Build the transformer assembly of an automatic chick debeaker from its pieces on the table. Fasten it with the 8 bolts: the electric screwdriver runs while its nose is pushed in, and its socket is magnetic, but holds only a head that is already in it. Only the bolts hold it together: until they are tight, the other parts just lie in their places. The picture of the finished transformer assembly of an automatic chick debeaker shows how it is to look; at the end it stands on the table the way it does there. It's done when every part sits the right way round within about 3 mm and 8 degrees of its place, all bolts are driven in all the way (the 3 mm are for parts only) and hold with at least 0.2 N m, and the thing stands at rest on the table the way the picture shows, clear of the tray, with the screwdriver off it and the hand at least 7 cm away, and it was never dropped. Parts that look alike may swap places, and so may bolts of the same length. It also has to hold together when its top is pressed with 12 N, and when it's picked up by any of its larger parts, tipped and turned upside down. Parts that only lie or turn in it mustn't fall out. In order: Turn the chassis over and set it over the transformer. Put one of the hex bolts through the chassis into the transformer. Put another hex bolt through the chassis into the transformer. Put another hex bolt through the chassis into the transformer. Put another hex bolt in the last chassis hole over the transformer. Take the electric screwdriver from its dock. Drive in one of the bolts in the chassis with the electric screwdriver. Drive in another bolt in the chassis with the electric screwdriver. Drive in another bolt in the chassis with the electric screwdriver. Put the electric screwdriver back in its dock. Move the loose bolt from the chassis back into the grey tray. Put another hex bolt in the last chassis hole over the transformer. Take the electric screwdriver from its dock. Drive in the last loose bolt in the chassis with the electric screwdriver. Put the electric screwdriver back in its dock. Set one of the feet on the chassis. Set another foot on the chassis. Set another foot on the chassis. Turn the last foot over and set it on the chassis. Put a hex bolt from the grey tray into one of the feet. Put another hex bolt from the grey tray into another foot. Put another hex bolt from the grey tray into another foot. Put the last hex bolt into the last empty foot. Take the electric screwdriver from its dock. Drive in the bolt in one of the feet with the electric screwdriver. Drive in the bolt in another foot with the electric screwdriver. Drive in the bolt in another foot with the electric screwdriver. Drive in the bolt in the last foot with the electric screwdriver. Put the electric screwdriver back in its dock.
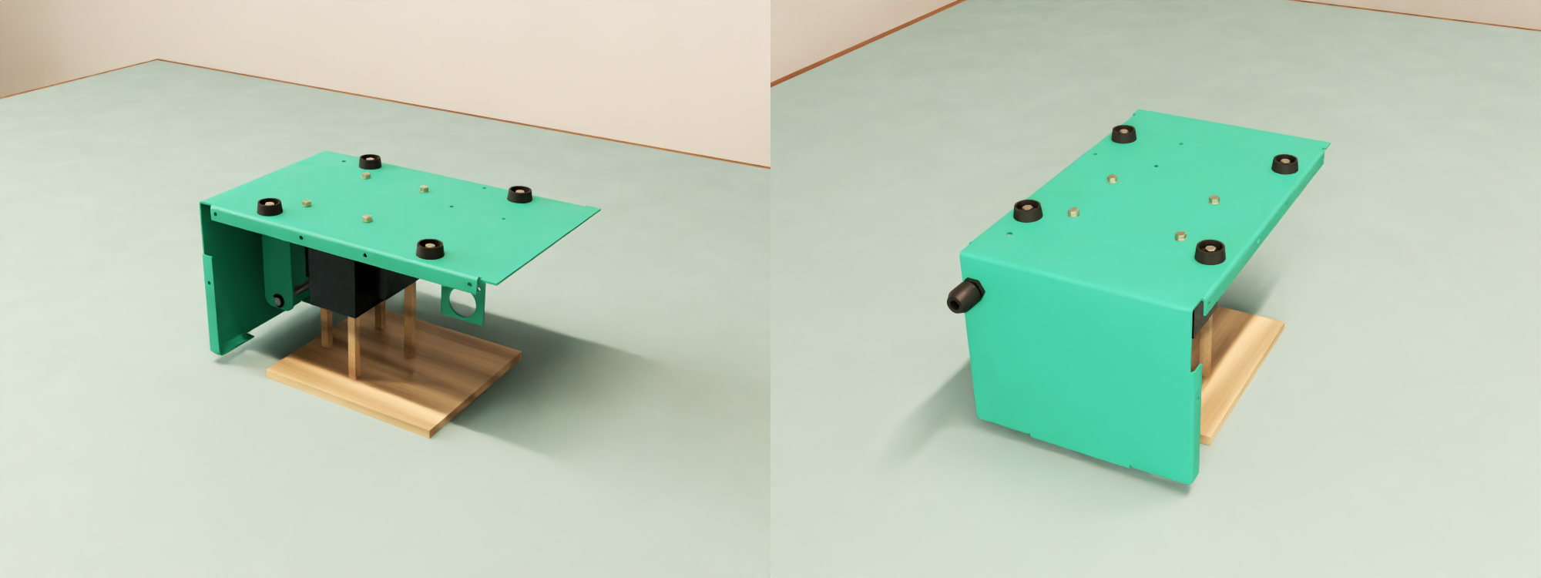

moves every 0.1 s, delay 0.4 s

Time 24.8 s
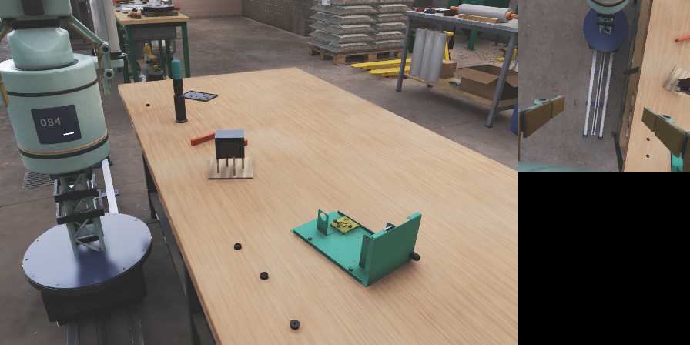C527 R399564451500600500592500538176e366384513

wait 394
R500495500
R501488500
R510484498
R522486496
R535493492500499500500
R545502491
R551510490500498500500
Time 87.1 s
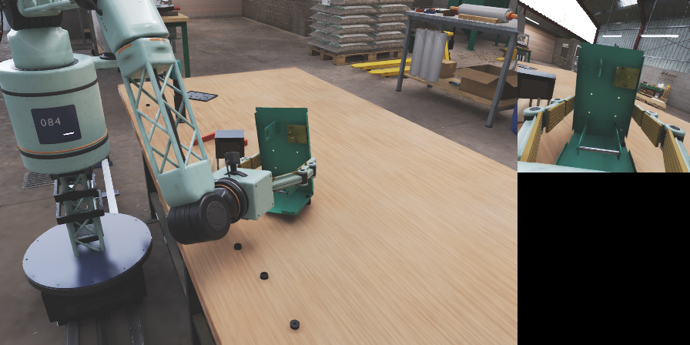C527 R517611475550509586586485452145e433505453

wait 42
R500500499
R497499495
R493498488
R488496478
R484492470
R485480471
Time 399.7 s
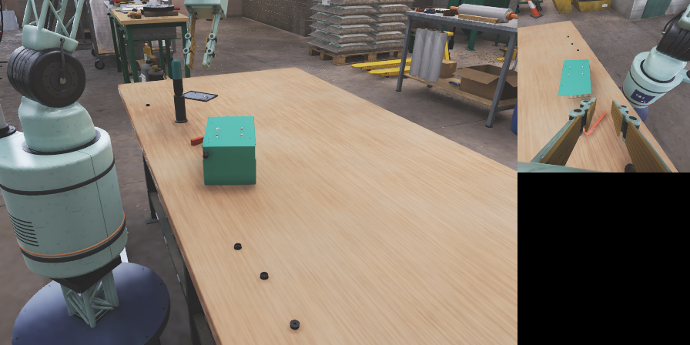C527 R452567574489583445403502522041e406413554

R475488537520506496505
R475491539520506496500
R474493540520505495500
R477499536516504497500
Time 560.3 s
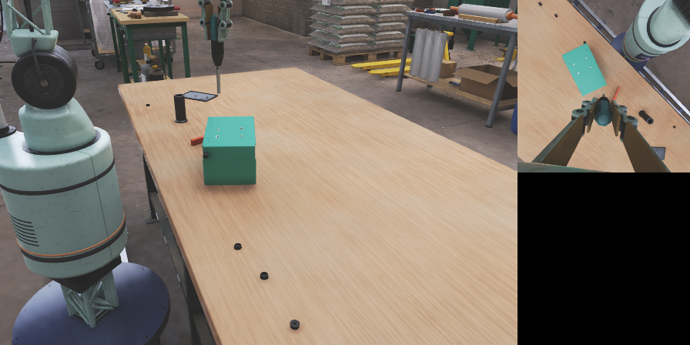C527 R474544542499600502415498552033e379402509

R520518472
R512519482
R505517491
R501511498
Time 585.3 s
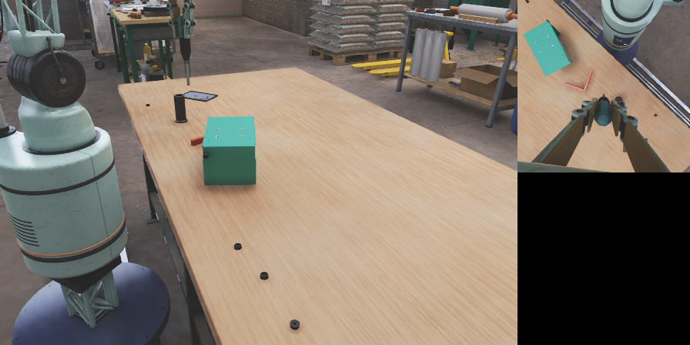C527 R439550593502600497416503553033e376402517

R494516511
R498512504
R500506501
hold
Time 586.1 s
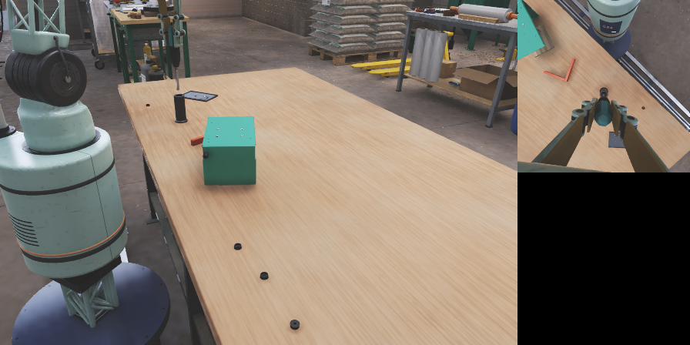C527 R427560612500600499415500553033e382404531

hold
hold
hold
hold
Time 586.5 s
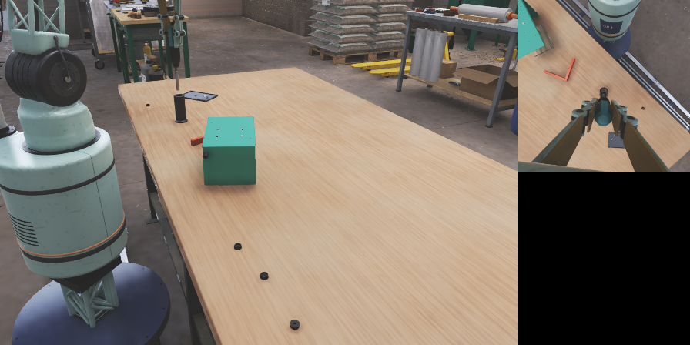C527 R427560612500600499415500552033e382404531

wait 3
R500502500
R500509500
R500518500
R500526500
R500531500
R500532500
R500528500
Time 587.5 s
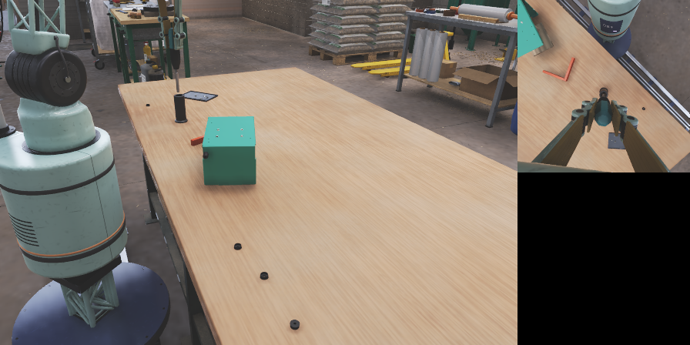C527 R427563612500600499415500552033e382404532

R500523500
R500517500
R500513499
R500509499
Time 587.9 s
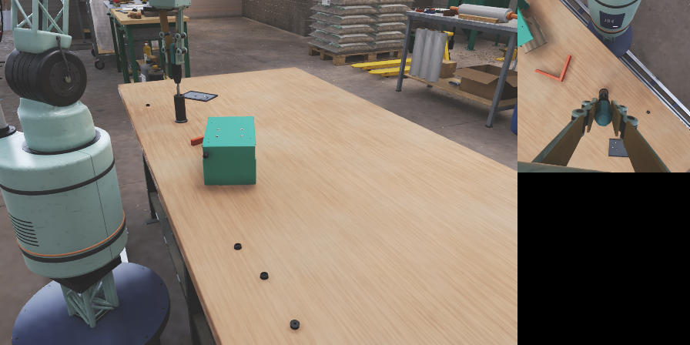C527 R427576612500600499415500552033e387406541

R500504500
hold
hold
hold
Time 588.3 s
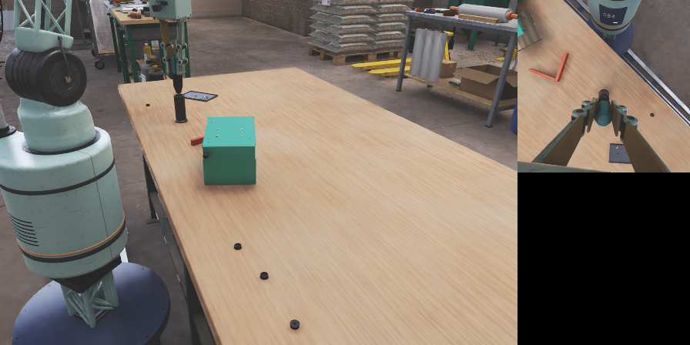C527 R428584612500600499415500552033e391408547

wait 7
R500500500
R499501500
R499502500
R499502499
R500503499
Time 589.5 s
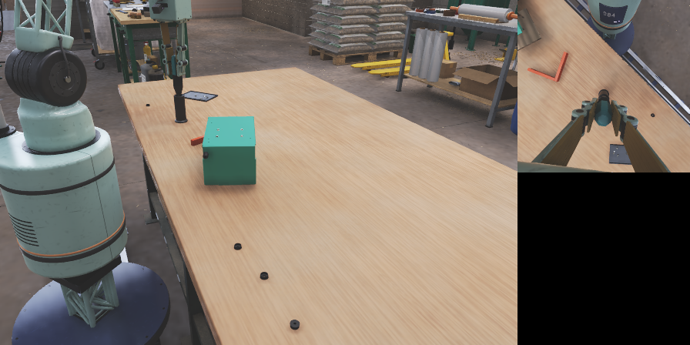C527 R428585612500600499415500552033e391409548

R500504500
R500503500
R500502500
R500501500
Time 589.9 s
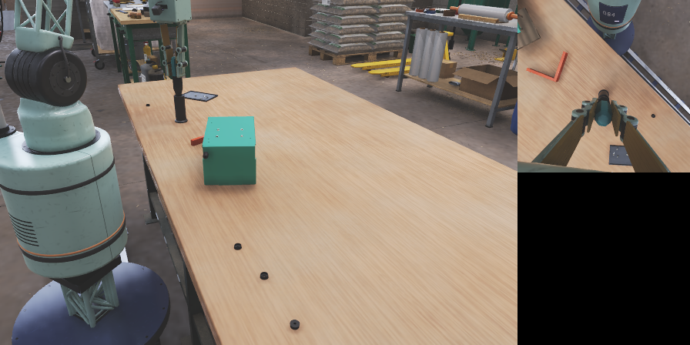C527 R427586612500600499415500552033e392409549

R500502500
hold
R500501499
R500501500
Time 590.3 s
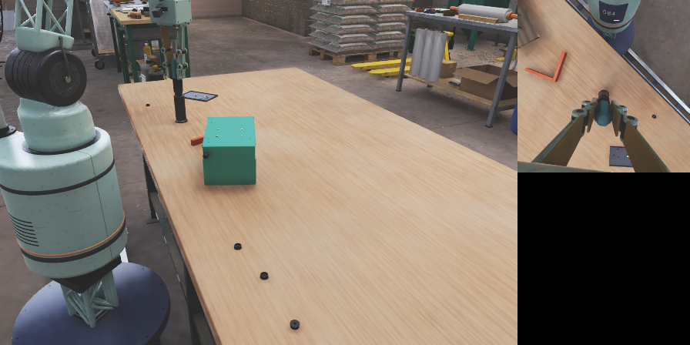C527 R427588612500600499415500552033e392409550

R500502500
R500499500500500500500
hold
hold
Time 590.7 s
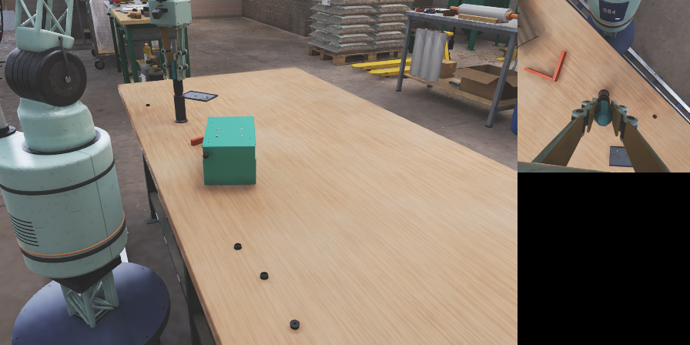C527 R427589612500600500415500552033e392409550

hold
hold
R500500500500500500516
hold
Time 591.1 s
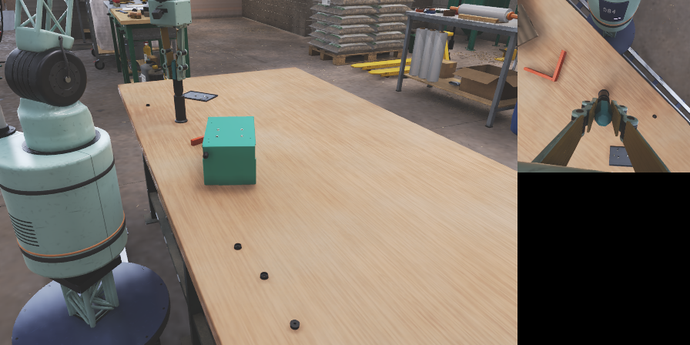C527 R427589612500600500415500552033e392409550

hold
hold
hold
hold
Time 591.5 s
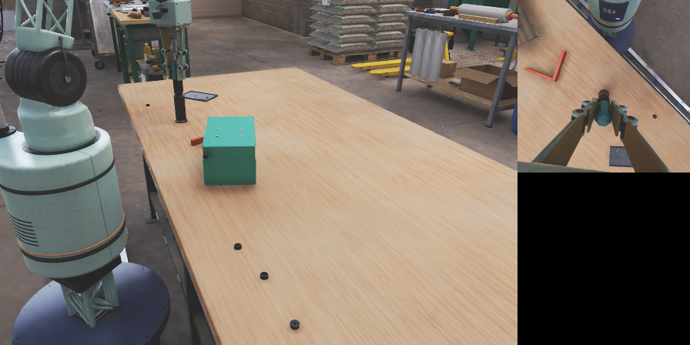C527 R427589612500600500415500552040e393410550

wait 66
R500497500
R500490500
R500484500
R500481500
R500480500
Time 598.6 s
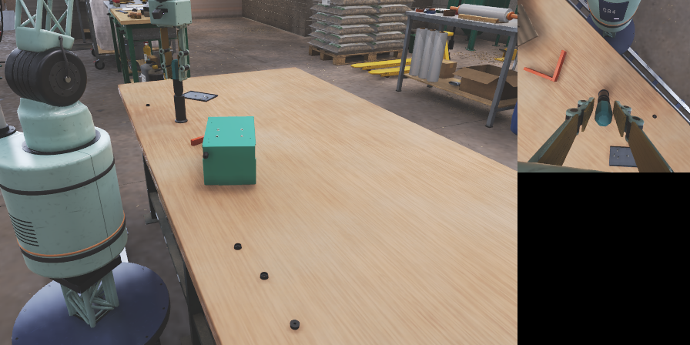C527 R427588612500600500415500552050e393409550

R500478500
R500478500
R500479500
R499478500
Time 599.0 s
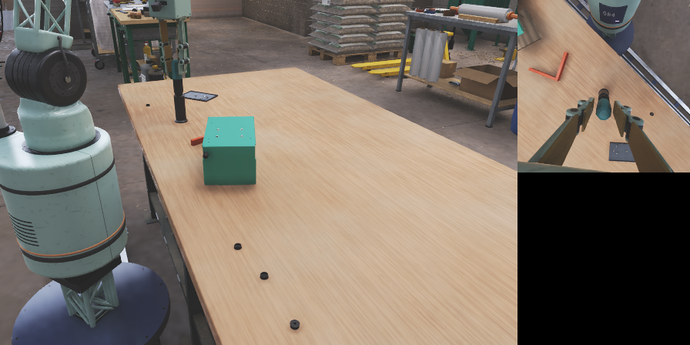C527 R427581612500600500415500552050e389407544

R498477503
R494481507
R489489512
R484500519499499500500
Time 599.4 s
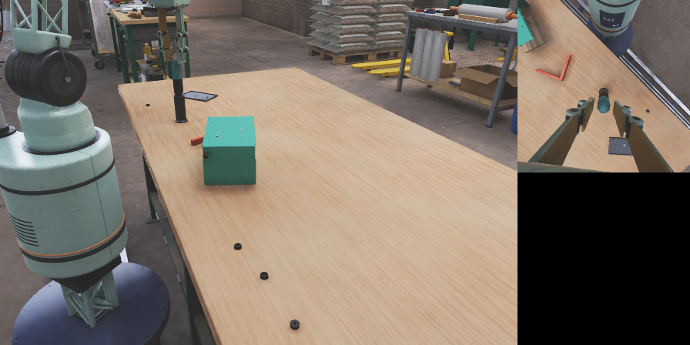C527 R427572612500600501415500552050e386406539

R479510524500497500500
R475520528500496501497
R473527530501494501500
R472533531501493501494
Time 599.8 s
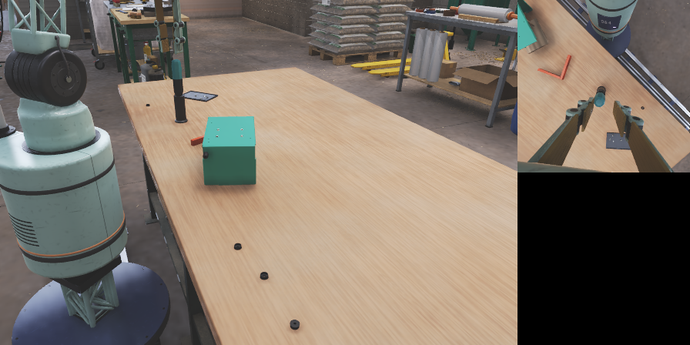C527 R424566616501600500415501552050e383405535

R472535530501493501500
R473536530502493502496
R474536529502492502500
R474536528502492502496
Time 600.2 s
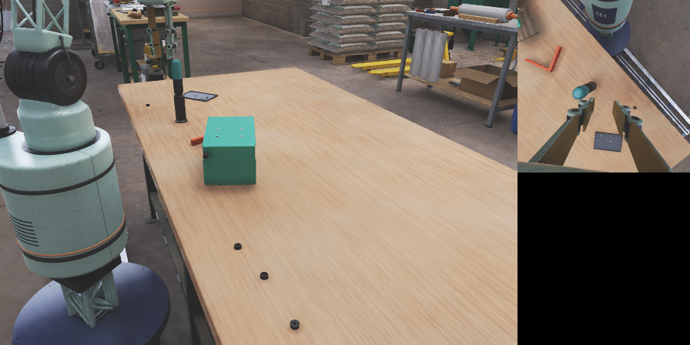C527 R414575627502600499411502546043e383407546

R474538529502493502500
R475539528503493501497
R475539527503493501500
R476539525502493501500
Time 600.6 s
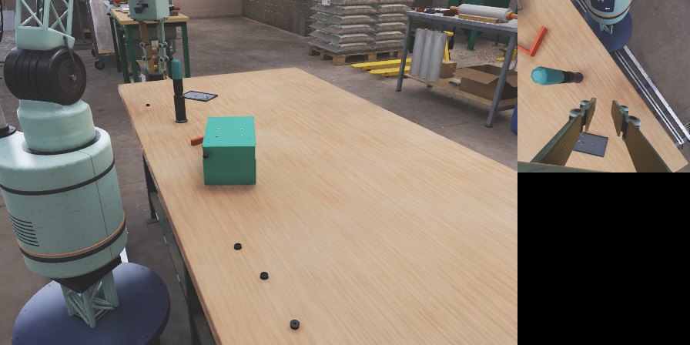C527 R403589639501600498407502536036e383413565

R480540523502493502500
R484538518502494502500
R489532512
R493525507502499501500
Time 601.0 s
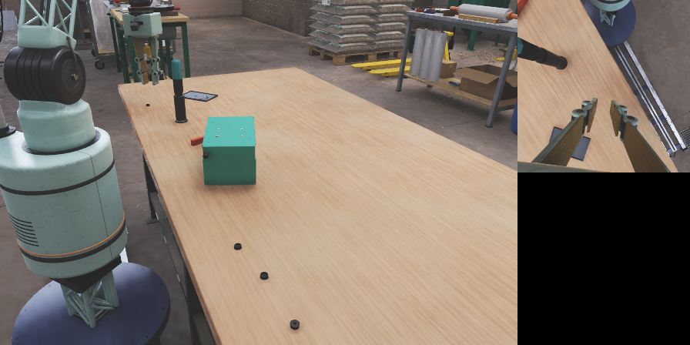C527 R392605651501600499404502526034e381422584

R498519503
R500512501
hold
hold
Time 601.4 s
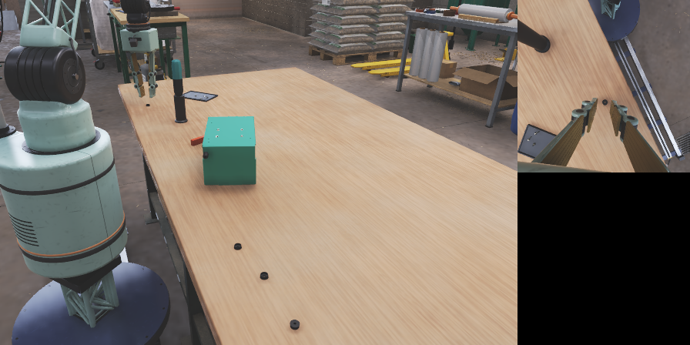C527 R386621658500600499402501520034e379433602

R500500500501500500500
hold
hold
hold
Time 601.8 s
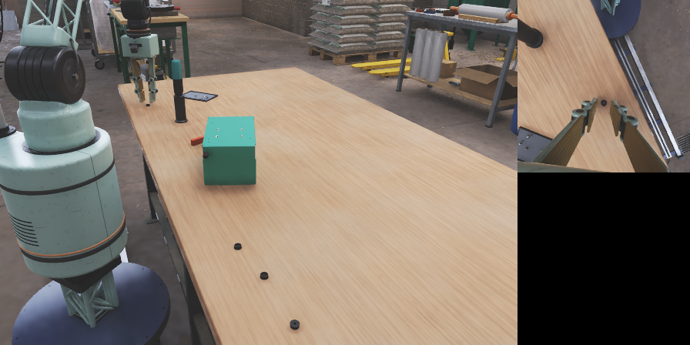C527 R386624658500600500402500520034e379435604

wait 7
R500500500500500500496
R500502500
R500504502
R500505502500500500496
R500505502
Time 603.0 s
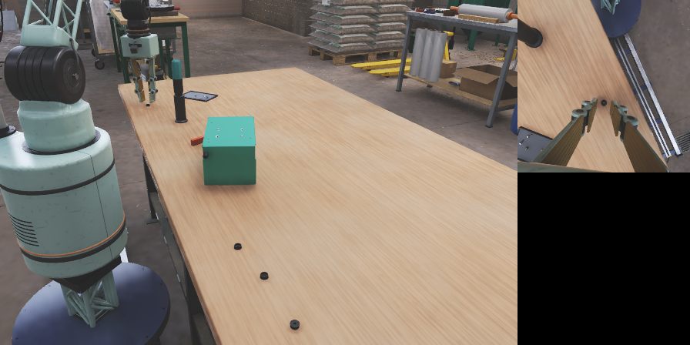C527 R386624658500600501402500520034e379435604

R500505500
R500505500
R500505500
R500504500
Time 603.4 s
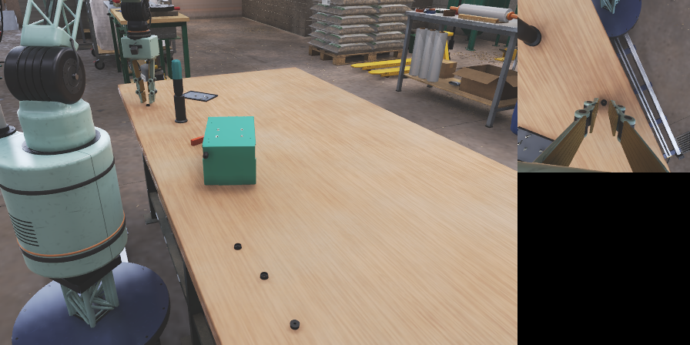C527 R386625659500600501402500520026e379436605

R500504500500500500503
R500503500500500500503
R500503500500500500503
R500502500500500500495
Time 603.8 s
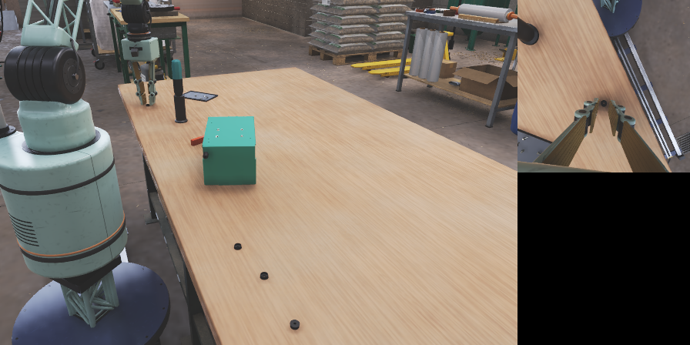C527 R386627659500600501402500520026e380437606

R500500500
hold
R500500500500500500505
R500500500500500500514
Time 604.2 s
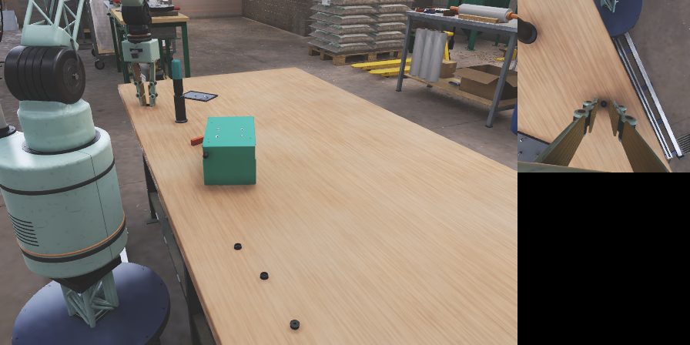C527 R386629659500600501402500520029e380438607

hold
R500500500500500500497
hold
hold
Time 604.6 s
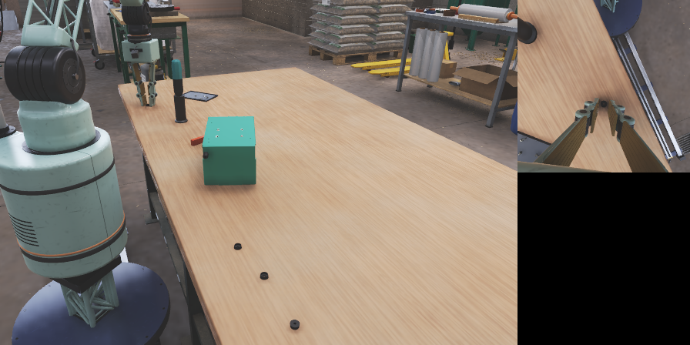C527 R386629659500600500402500520027e380438607

hold
hold
hold
hold
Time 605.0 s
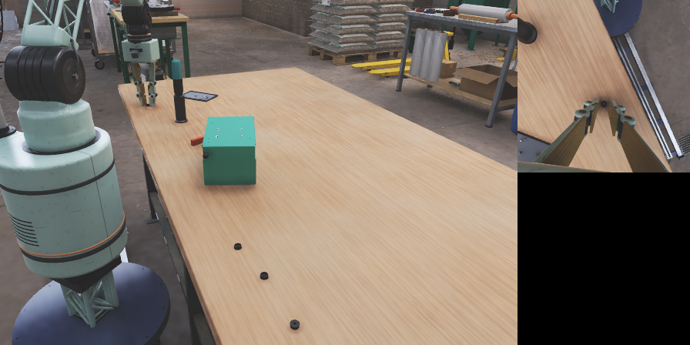C527 R386629659500600500402500520024e380438608

R500500500500500500486
hold
hold
hold
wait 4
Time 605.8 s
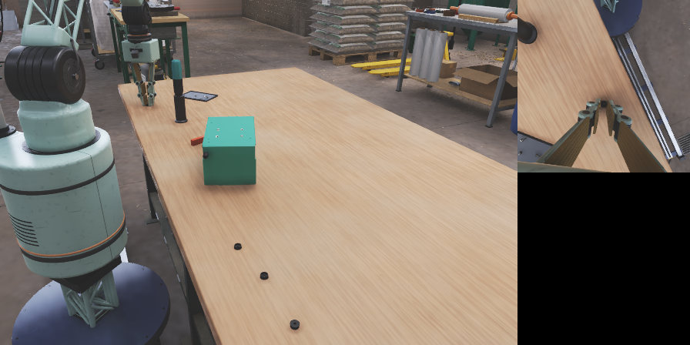C527 R386629659500600500402500520015e380438607

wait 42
R500498500
R500491500
R501483499
R503473498
R507465496
R514459492
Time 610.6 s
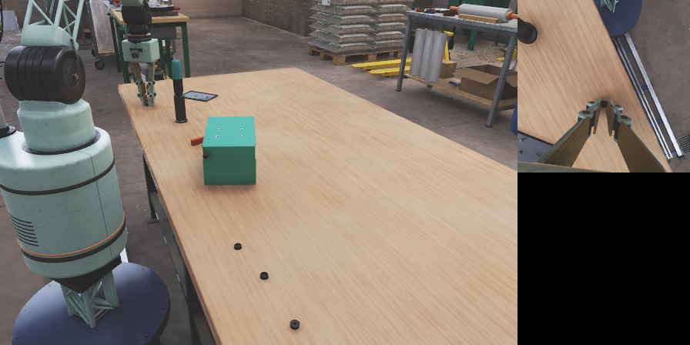C527 R386628659500600500402500520015e380438607

R521458488
R529461483
R536467479
R541475476
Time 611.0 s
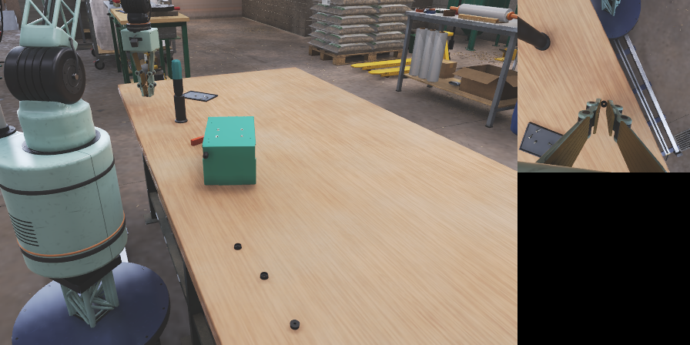C527 R389614657500600501402500520015e380428595

R544481475
R546486474
R547490474
R547494473
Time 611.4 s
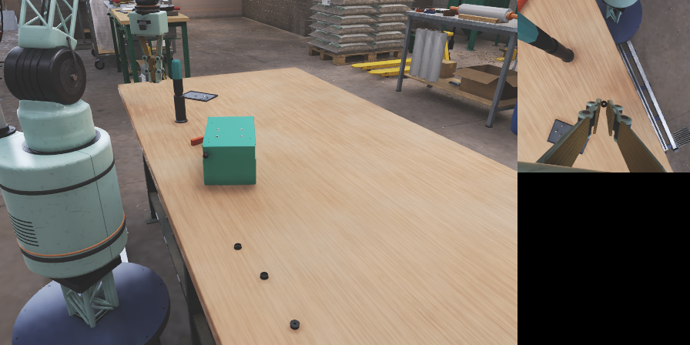C527 R402600649499600502402498520015e386420579

R547496472
R546496471
R545497469
R544497467
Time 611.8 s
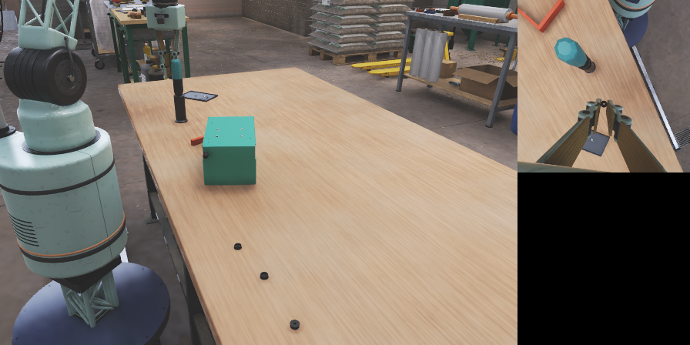C527 R419595640498600502402498520015e393417572

R543498466
R541497464
R539497462
R537496460
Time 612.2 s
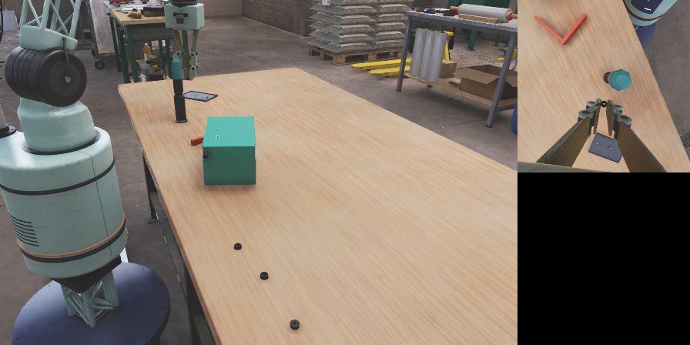C527 R440593626498600502402498520015e403416562

R536497459
R534498456
R531498455
R529497454
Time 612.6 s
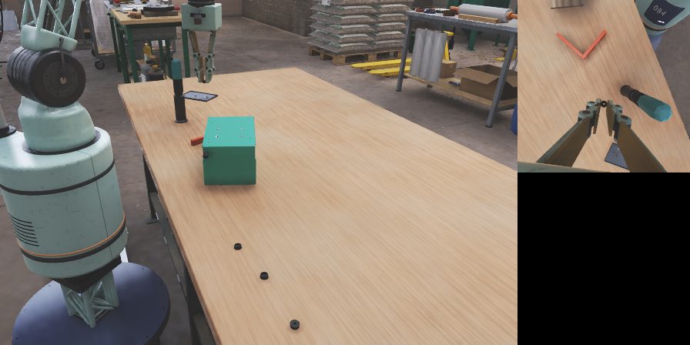C527 R456592611498600503402498520015e409414554

R527496453
R525497451
R523497450
R522498450
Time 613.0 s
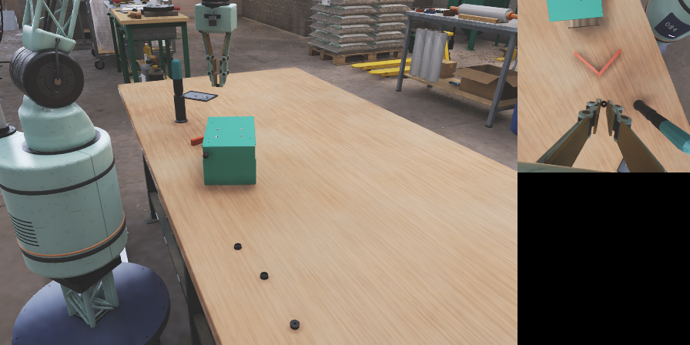C527 R469590593499600503402498520015e414413544

R520497449
R519498449
R519498448
R520500448
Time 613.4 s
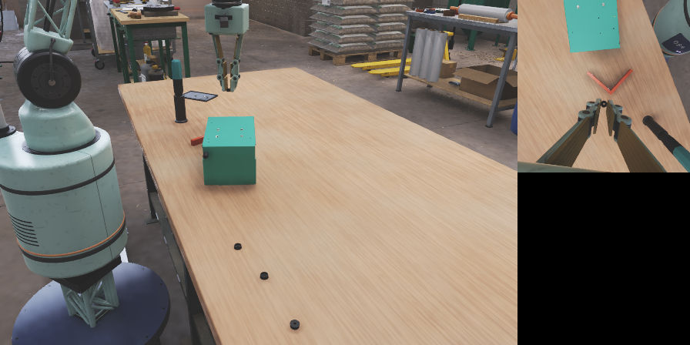C527 R478589575499600503402498520015e416412536

R519502449
R518506451
R516510456
R513515465
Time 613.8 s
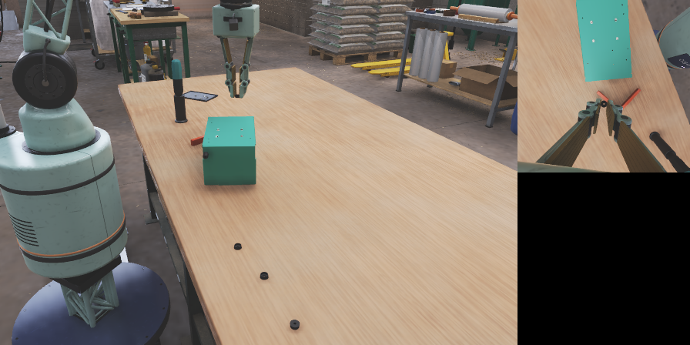C527 R486588554499600503402499520015e418411526

R509518476
R505518488
R501514496
R500508500
